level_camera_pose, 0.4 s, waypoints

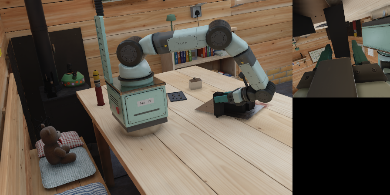R 297 523 1392, -72 26 64, -67 -3 -75, 55. Camera 622, -4 33 94, 99 11 0
R574631598428526564433497425055

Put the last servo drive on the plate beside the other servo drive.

R582627590427526563434497425055
